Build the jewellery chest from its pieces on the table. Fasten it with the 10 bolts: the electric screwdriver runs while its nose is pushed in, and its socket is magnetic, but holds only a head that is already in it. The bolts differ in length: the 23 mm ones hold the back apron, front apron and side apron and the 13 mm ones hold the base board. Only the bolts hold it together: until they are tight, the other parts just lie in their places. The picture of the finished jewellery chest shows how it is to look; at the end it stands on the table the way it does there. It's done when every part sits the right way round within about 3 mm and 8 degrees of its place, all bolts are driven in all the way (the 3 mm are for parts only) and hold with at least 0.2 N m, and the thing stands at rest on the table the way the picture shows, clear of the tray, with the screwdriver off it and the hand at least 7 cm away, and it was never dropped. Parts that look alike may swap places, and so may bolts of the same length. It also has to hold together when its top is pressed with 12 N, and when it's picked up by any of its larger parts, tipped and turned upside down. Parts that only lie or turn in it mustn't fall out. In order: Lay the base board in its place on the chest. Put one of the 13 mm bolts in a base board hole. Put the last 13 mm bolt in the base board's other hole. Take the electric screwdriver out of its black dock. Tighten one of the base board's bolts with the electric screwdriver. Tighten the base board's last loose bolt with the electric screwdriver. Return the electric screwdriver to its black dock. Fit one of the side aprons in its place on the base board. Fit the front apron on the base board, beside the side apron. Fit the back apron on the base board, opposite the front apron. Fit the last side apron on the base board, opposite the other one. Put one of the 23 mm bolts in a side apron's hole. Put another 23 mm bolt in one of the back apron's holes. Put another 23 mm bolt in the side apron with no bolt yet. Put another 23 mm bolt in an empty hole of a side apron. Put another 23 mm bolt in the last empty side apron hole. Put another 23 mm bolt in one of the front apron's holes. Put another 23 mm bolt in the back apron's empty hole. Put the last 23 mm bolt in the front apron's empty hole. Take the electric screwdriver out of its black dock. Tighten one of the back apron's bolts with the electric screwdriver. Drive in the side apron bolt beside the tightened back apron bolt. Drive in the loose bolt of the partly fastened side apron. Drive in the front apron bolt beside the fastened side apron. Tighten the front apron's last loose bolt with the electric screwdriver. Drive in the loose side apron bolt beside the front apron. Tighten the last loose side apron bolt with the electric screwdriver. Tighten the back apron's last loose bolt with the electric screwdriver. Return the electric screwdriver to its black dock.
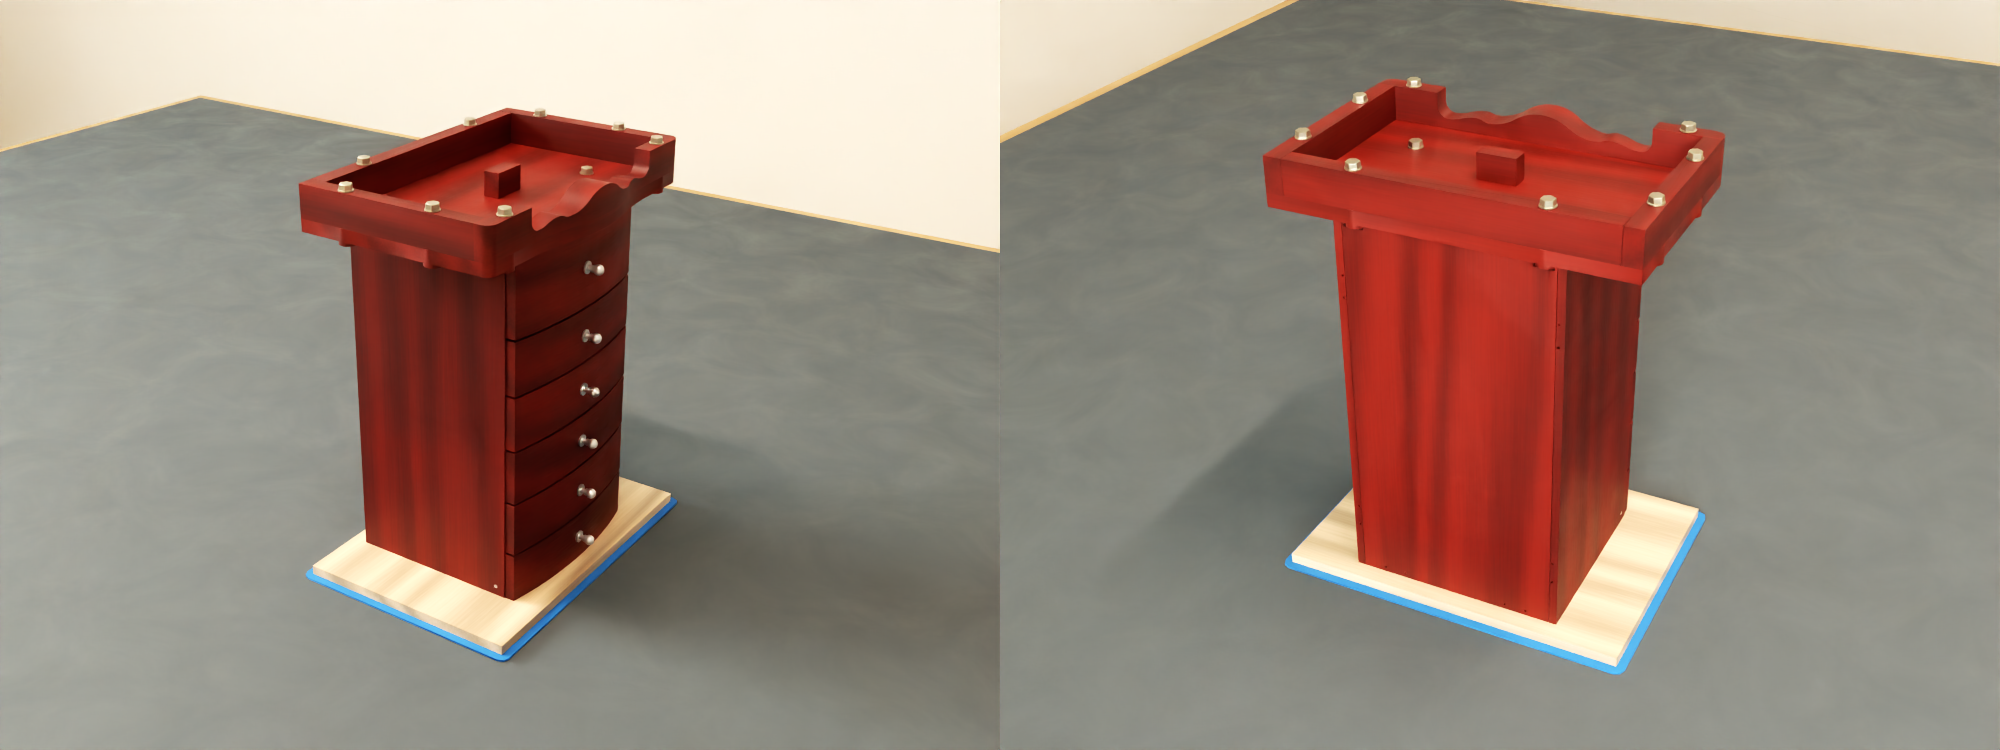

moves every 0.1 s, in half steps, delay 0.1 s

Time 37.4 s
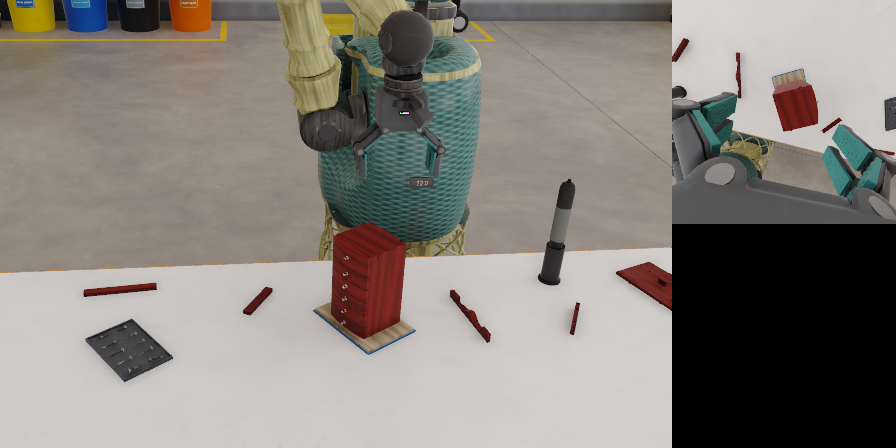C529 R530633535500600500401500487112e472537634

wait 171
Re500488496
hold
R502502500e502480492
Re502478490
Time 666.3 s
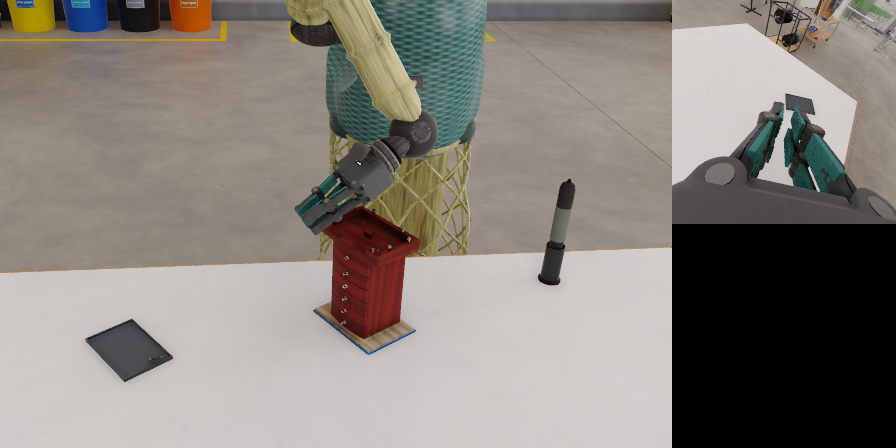C529 R492650524426556461448490585013e476523586

R405506467513504471500
R403512468513504471500e370522534
R406518469513504471500
R408528471513504471500e386540532
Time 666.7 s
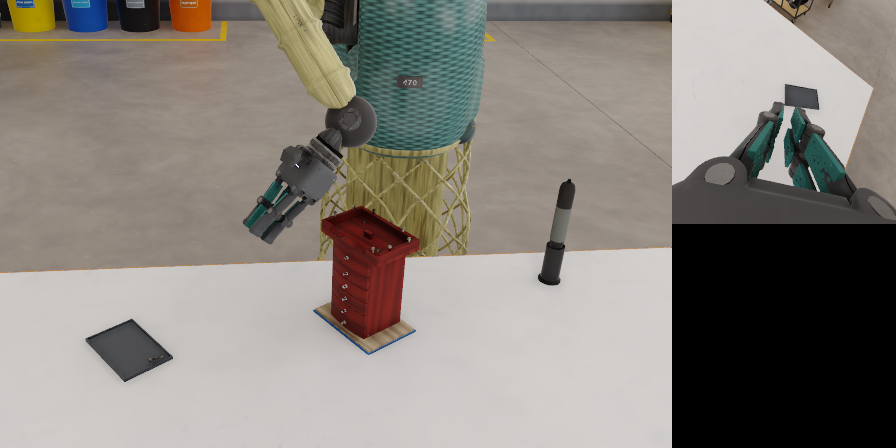C529 R471652517439574471449492586013e447525593

R410536473513504471500
R414546474513504471500e402558523
R420554473511504472500
R425562476511504472500e420574516
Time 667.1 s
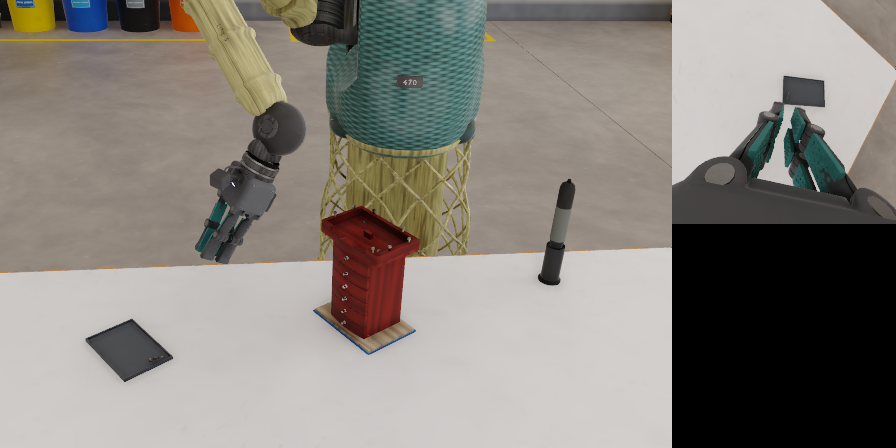C529 R452661511456588481451494587013e425535599

R431568477511504472500
R435574479511506470500
R442578480511504470500e444586504
R444582481511504472500
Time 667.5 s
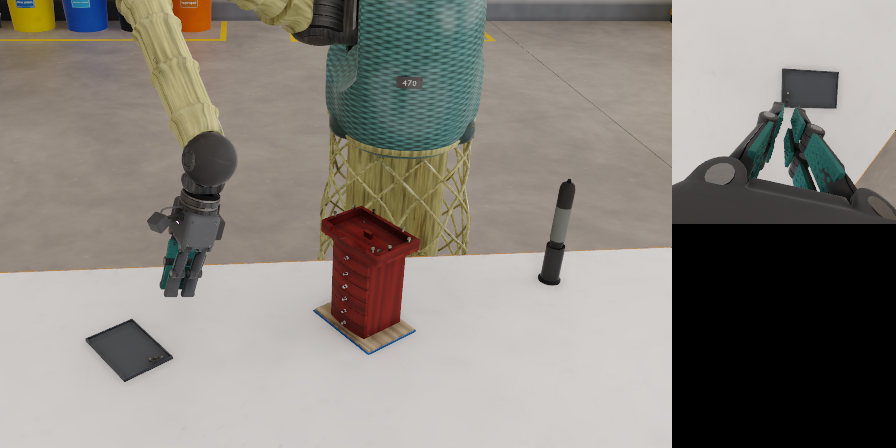C529 R437676506476597491453497588013e410552602

R446584481509504472500e459592499
R448580482508504474500
R453576486505502481500
R461566488502502487500e488564492
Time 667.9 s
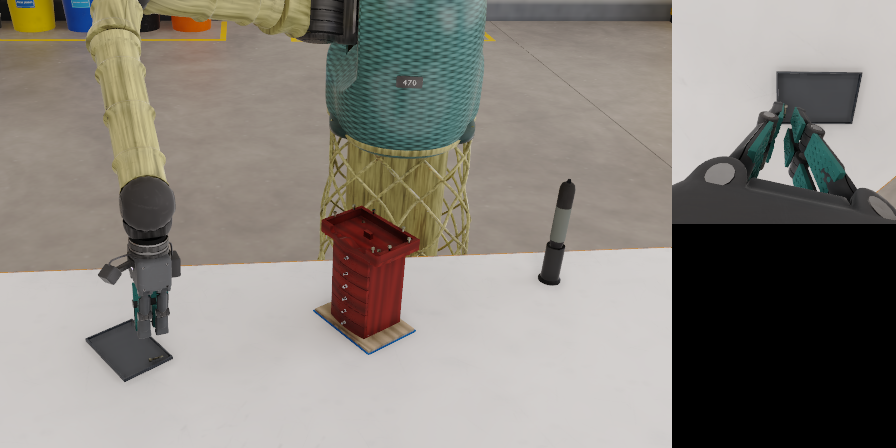C529 R425694502495600499455499589013e401571601

R474552492501502494500
R485540494
R495528497
R500518500
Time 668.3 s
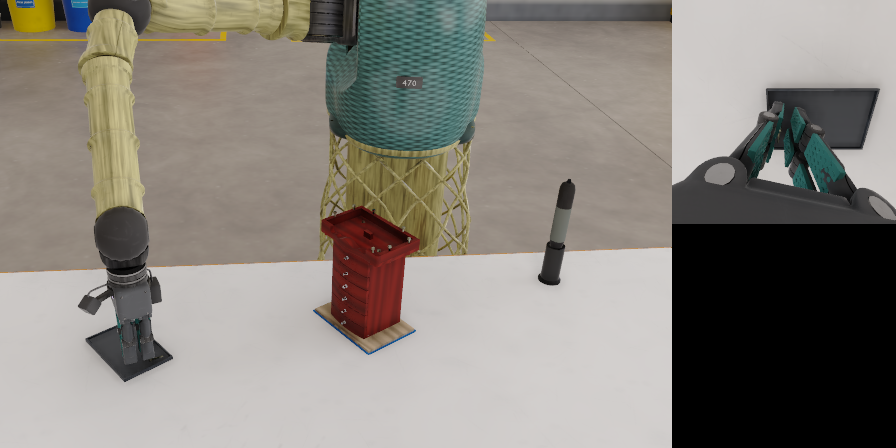C529 R419706500500600500456500590013e400582599

R500508500
hold
hold
R502498502
hold
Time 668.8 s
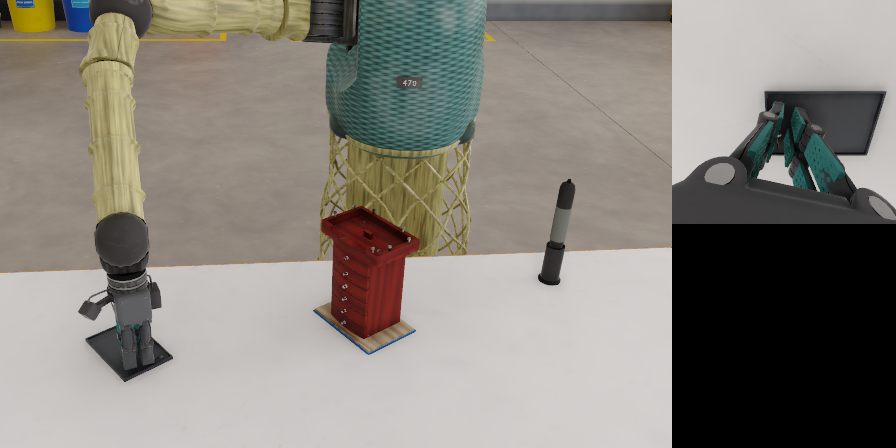C529 R419707500500600500456500590013e400583598

hold
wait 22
R502502502
R500504502
R500504502
